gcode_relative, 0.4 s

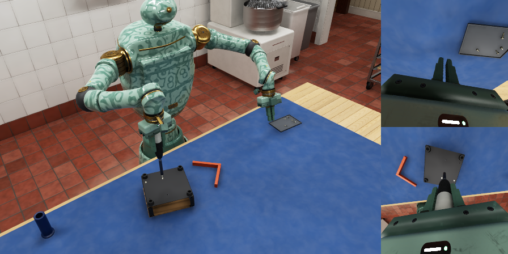R 554 -317 284, 0 0 -100, 9 -100 0, 30. L 512 354 86, 32 -8 -94, 26 96 1, 7. Base. Camera 1365 -722 1008, -67 46 -59, 59 81 -5

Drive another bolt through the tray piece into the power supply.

T1 G91 G1 X8.4 Y-41.0 Z-4.4 A0.0 B-0.4 C-5.7 S0.1
T2 G91 G1 X7.9 Y32.1 Z-3.9 A-1.9 B8.7 C19.2 S8.7
